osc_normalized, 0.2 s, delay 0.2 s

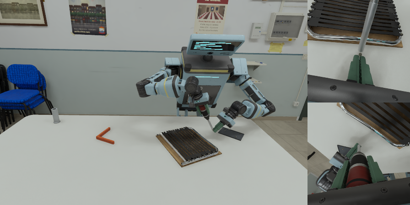R 456 -81 202, -14 49 -86, -40 -83 -40, 37. L 423 15 58, 18 -70 -69, -97 -26 0, 2. Base. Camera 1411 -408 654, -92 2 -38, 1 100 2

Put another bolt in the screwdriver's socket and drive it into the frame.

[-0.003, 0.002, -0.016, 0.000, 0.000, 0.000, 0.51, 0.000, 0.000, 0.000, 0.000, 0.000, 0.000, 1.00, 0.000, 0.000, 0.000]
